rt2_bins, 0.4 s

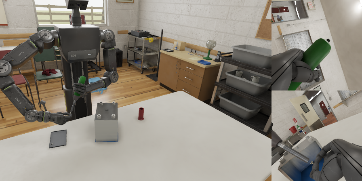R 389 -182 166, -32 91 -26, 94 33 -1, 0, tips 15 34 90, 16 45 91, 5 38 53, -9 36 47, -18 35 43. L 368 -137 349, 38 -72 58, -82 -55 -14, 0, tips 13 -45 102, 17 -64 105, 4 -38 104, -10 -50 102, -23 -51 91. Base. Camera 1340 -369 791, -74 51 -44, 54 84 5

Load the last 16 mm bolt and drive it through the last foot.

0 127 128 130 124 136 123 255 128 128 128 128 128 128 128 128 128 128 128 128 128 128 128 128 128 128 128 128 128 255 128 128 128 128 128 128 128 128 128 128 128 128 128 128 128 128 128 128
